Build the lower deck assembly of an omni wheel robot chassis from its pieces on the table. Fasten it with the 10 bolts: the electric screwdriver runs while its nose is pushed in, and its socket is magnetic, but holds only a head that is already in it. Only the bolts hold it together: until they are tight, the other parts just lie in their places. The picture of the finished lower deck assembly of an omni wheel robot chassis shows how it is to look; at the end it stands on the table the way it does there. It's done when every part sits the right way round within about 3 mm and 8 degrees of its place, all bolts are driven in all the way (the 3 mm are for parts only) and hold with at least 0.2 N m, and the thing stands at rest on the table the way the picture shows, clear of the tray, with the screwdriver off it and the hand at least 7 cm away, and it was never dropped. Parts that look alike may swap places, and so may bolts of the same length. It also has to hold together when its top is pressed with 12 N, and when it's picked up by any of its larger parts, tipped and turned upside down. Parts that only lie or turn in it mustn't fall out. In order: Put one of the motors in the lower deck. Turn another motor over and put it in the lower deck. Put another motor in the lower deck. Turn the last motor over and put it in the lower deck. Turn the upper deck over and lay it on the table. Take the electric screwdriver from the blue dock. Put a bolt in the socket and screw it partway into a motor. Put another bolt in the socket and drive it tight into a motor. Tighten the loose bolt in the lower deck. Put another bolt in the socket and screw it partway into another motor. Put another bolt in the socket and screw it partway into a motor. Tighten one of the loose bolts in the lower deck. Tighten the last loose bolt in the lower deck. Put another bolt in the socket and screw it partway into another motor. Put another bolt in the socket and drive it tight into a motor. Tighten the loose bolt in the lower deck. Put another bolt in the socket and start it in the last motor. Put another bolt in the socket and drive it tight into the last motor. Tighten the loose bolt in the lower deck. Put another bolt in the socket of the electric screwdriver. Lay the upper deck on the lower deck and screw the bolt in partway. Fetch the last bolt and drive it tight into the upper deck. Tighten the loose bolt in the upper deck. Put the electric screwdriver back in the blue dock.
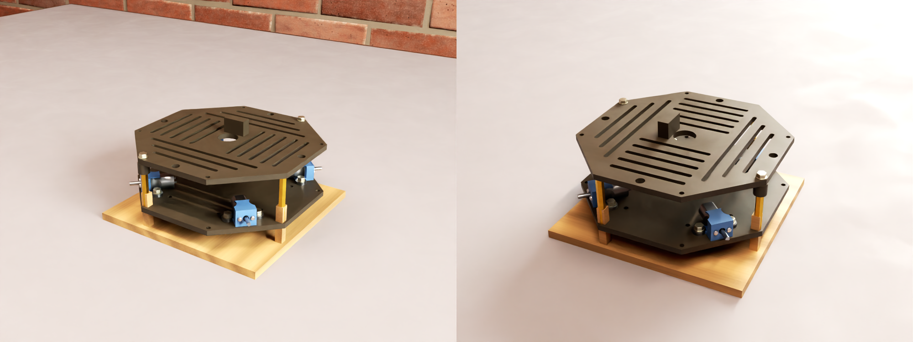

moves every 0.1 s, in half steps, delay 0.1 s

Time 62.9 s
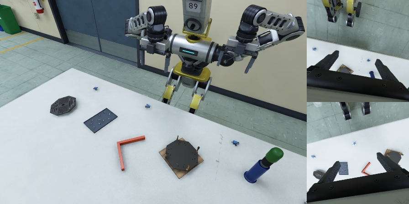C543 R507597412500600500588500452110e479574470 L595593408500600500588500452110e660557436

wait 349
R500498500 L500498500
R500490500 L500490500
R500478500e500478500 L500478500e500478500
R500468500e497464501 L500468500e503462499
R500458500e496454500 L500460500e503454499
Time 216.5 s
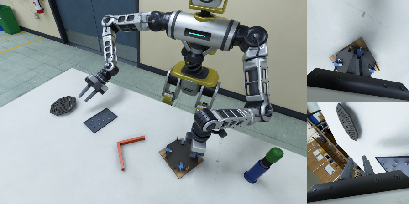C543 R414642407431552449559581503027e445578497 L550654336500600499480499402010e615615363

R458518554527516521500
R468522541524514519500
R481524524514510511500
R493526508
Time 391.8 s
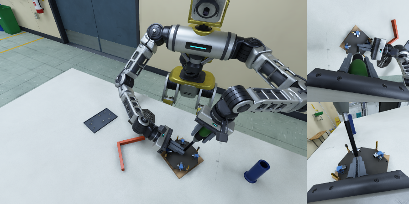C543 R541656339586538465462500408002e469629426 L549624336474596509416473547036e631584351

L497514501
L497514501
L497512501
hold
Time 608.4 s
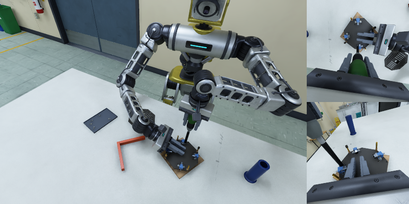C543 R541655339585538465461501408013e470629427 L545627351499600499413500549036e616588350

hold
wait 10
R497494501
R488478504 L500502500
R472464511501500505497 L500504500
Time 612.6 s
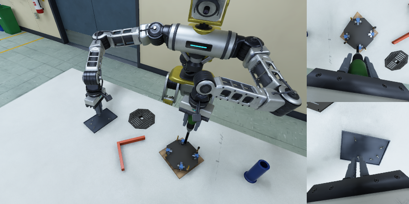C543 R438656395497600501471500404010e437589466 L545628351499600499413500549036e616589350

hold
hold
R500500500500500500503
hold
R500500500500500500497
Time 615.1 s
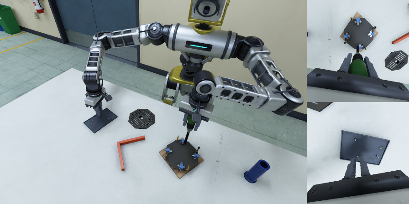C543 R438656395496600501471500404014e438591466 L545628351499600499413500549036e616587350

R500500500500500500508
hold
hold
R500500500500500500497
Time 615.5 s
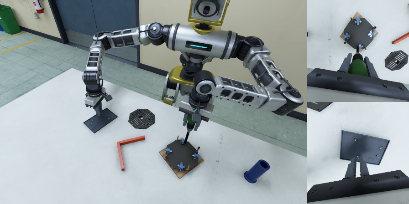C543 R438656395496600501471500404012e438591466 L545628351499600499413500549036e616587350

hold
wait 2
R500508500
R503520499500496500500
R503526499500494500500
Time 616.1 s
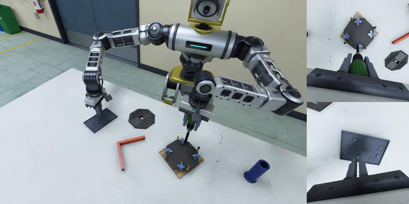C543 R438656395496600501471500404007e438591466 L545628351499600499413500549036e616587350

R500524500
R500520500
R502518501
R502514501
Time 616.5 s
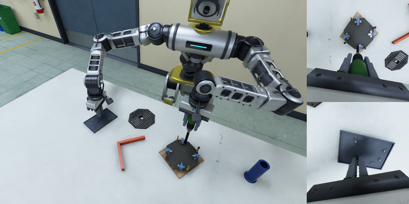C543 R438662395496600501473500404007e438592465 L545628351499600499413500549036e616587350

R500506500
R500500500500500500497
hold
hold
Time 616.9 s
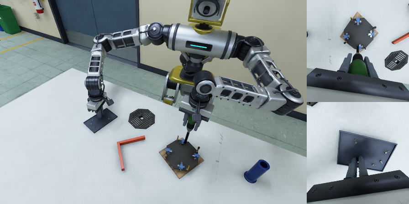C543 R438663395496600501473500404007e438593465 L545628351499600499413500549036e616587350

hold
R500496500
R502486497
R507484492
R512494488
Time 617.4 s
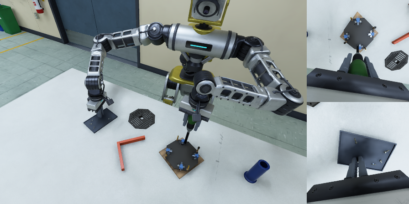C543 R438662395496600501473500404006e438593465 L545628351499600499413500549036e616587350

R511506490
R505514496
R503512499
hold
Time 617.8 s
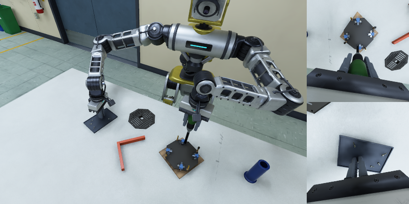C543 R440663393496600501473500404006e438594463 L545628351499600499413500549036e616587350

R500502500500500500503
hold
R497490501
R495474501
R487466502
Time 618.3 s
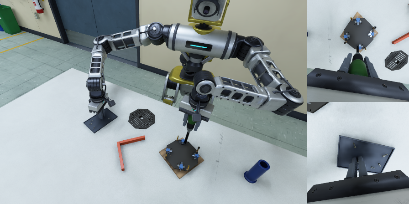C543 R440662393496600501473500404007e438594464 L545628351499600499413500549036e616587350

R481468505
R480478507
hold
hold
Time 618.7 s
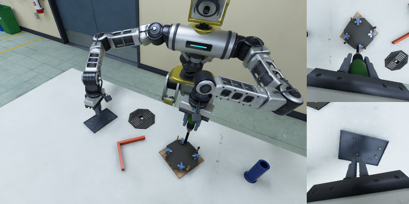C543 R437656394496600501473500404008e438591465 L545628351499600499413500549036e616587350

R500500500
hold
Re503514502
hold
hold
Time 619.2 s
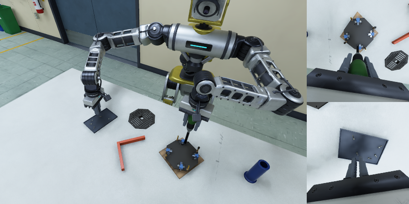C543 R436656394496600500473499404008e438592466 L545628351499600499413500549036e616587350

hold
hold
hold
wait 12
R500512500
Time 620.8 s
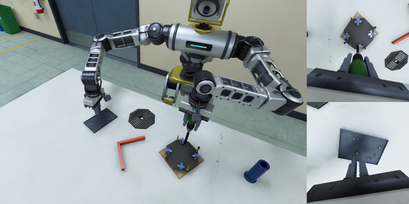C543 R436656394496600501473500404008e438593466 L545628351499600499413500549036e616587350

R497526501500498500500
R497528501
R497524501
R500520500
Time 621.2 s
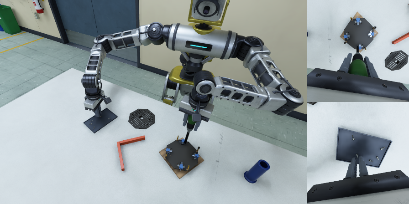C543 R436661394496600501474500403008e438594465 L545628351499600499413500549036e616587350

R500518500
R500510500
R500504500502500501497
hold
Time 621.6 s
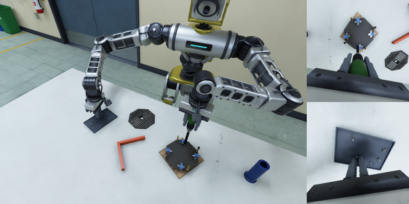C543 R436663394496600501474500403008e439595465 L545628351499600499413500549036e616587350

R500502500500500500497
hold
hold
hold
R500502500500500500506
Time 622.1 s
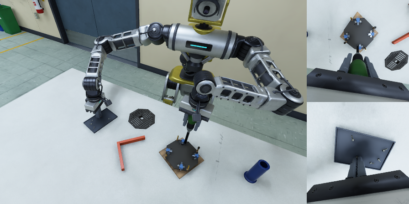C543 R436663394496600501474500403002e439595465 L545628351499600499413500549036e616587350

hold
hold
hold
hold
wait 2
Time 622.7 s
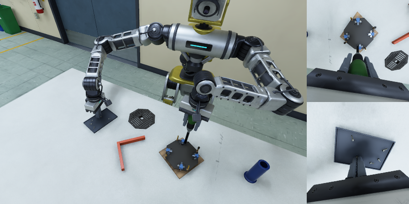C543 R436663394496600501474500403002e439595465 L545628351499600499413500549036e616587350

hold
hold
hold
hold
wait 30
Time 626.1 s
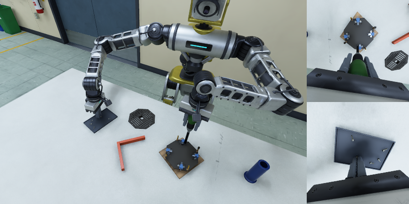C543 R436663394496600501474500403002e439595465 L545628351499600499413500549036e616587350

hold
hold
hold
hold
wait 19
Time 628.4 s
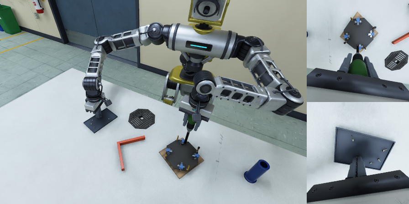C543 R436663394496600501474500403002e439595465 L545628351499600499413500549036e616587350

hold
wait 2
R500498500501500498508
R502480501
R508462495499500497500
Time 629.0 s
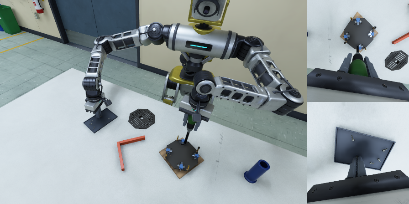C543 R436663394497600501474500403002e439595465 L545628351499600499413500549036e616587350

R534464483496502491500
R563474465493502484500
R583484454492502479500
R595490450491502476500
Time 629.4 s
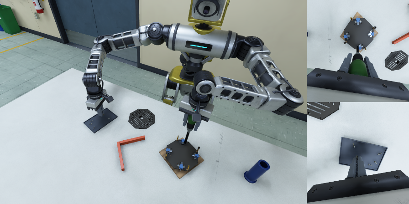C543 R443656390503600498473499404002e439595463 L545628351499600499413500549036e616587350

R597492447490504473500
R598492445488504469500
R600492446486504466500
R600492446487504464500
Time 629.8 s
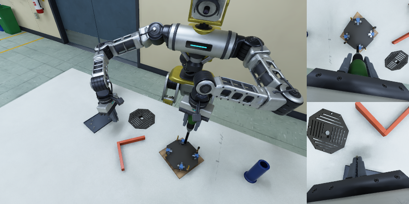C543 R465654379523597491471498404002e441602455 L545628351499600499413500549036e616587350

R600490446485504463500
R600488446486504461500
R600488446487504460500
R600488446487502460500
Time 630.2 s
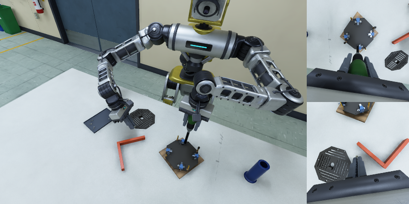C543 R487652367549585480467497406002e445610448 L545628351499600499413500549036e616587350

R599486448486502461500
R599486448487504464500
R596488448487504467500
R594490449490502470500
